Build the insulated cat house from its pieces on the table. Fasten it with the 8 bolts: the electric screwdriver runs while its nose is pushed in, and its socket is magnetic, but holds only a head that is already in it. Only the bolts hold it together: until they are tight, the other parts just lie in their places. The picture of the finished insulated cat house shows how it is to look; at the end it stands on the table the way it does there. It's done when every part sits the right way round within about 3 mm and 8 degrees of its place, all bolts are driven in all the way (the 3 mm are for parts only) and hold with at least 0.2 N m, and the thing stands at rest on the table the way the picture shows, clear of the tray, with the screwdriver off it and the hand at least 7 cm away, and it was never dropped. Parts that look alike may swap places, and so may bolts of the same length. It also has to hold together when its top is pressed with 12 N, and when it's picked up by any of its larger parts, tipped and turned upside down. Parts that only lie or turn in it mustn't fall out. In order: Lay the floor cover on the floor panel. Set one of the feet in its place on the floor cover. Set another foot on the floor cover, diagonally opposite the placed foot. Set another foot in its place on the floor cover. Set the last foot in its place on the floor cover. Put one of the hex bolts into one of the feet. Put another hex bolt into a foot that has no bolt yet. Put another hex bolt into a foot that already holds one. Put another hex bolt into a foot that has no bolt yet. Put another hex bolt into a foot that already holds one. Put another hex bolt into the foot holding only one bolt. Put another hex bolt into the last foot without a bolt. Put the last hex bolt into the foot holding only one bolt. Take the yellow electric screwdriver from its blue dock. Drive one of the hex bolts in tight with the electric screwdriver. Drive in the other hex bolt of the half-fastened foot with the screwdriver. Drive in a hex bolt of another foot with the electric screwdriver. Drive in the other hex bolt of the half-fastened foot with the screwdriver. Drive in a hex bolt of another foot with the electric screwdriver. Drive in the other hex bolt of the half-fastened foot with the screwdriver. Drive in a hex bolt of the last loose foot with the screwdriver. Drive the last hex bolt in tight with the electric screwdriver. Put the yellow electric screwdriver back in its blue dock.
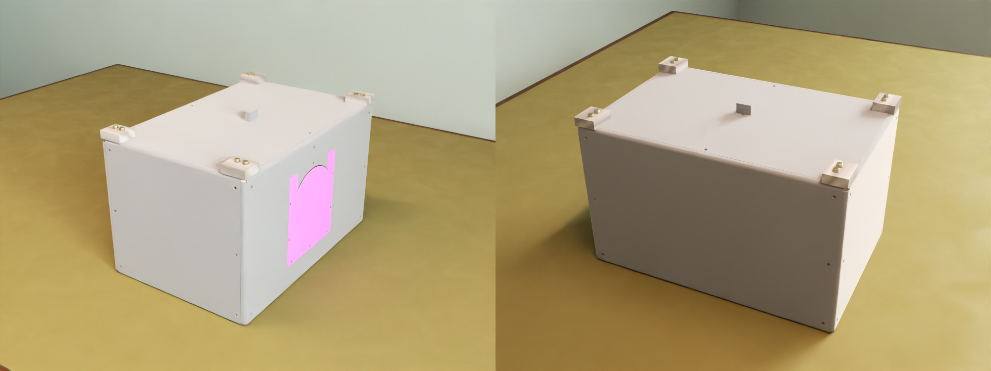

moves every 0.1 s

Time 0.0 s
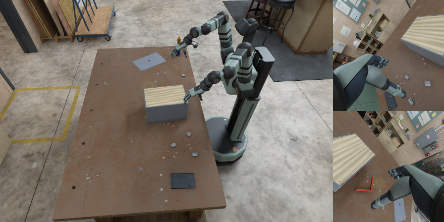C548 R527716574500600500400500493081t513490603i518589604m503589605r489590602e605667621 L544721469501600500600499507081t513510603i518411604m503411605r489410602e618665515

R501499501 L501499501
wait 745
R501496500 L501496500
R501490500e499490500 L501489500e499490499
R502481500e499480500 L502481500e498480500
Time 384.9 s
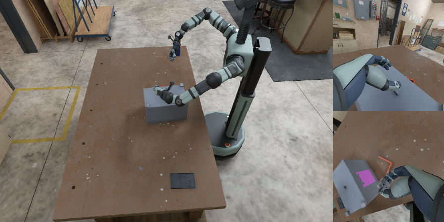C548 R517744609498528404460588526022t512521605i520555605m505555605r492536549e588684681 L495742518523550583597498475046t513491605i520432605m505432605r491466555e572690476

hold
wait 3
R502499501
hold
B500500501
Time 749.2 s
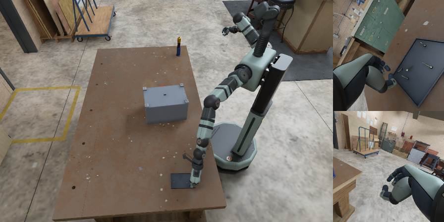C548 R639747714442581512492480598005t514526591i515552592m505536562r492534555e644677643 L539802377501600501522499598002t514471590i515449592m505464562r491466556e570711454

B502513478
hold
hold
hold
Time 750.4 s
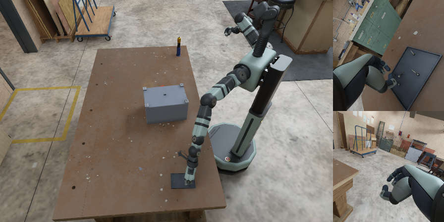C548 R643747714443581513494480598005t514526591i515552592m505536562r492534555e645677642 L535801379501600500524500597002t514471590i515449592m505464562r491466556e564711456

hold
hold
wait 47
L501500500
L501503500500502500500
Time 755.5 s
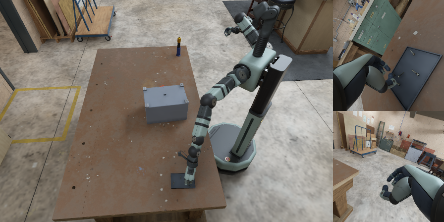C548 R643747714443581513494480598005t514526591i515552592m505536562r492534555e645677642 L535801379501600500524500597002t514471590i515449592m505464562r491466556e564711456

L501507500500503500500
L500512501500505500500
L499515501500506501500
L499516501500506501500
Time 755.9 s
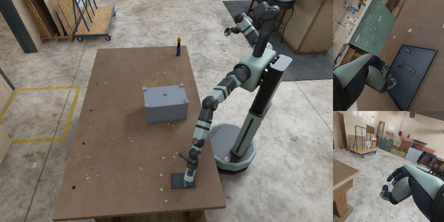C548 R643747714443581513494480598005t514526591i515552592m505536562r492534555e645677642 L534807379500600500531500595002t514471590i515449592m505464562r491466556e567715454

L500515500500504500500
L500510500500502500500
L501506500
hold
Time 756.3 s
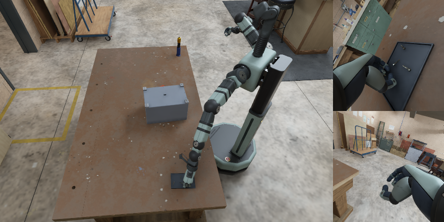C548 R643747714443581513494480598005t514526591i515552592m505536562r492534555e645677642 L534811379501600500534499594002t514471590i515449592m505464562r491466556e570719451

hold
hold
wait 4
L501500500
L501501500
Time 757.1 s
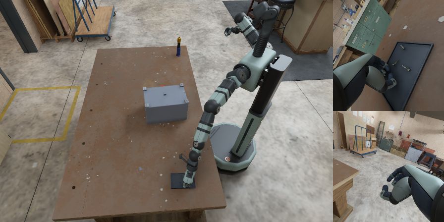C548 R643747714443581513494480598005t514526591i515552592m505536562r492534555e645677642 L534811379500600500534500594002t514471590i515449592m505464562r491466556e570719451

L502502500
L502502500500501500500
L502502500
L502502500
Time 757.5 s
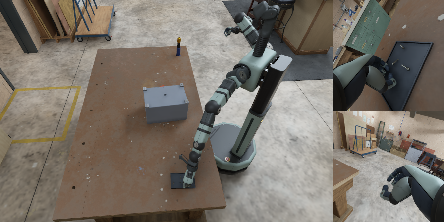C548 R643747714443581513494480598005t514526591i515552592m505536562r492534555e645677642 L534812379500600500535500594002t514471590i515450591m505464562r491466556e571720451

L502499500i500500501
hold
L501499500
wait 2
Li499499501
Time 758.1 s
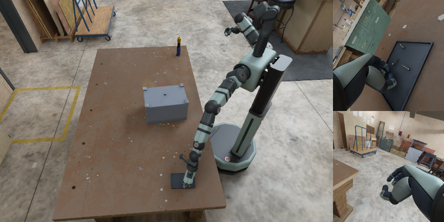C548 R643747714443581513494480598005t514526591i515552592m505536562r492534555e645677642 L534812379500600500535500594002t514471590i515450592m505464562r491466556e571720451

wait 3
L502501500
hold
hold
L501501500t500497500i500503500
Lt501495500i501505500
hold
